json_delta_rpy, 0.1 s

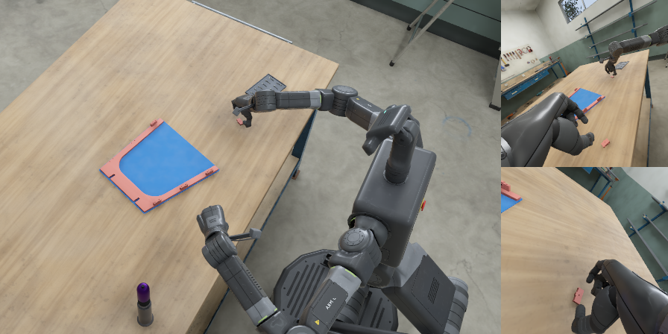R 625 -247 21, 0 0 -100, 83 -56 0, 27, tips 17 18 107, 17 75 108, 6 43 74, -10 41 66, -21 39 59. L 449 284 192, 2 -39 -92, -70 65 -30, 9, tips 15 -30 124, 15 -64 125, 7 -44 74, -10 -40 66, -21 -39 60. Base. Camera 157 1080 1631, 17 -57 -80, -89 -43 12

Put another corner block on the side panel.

{"right": {"position": {"x": -0.1, "y": 0.0, "z": -2.4}, "grip": 0.25}}
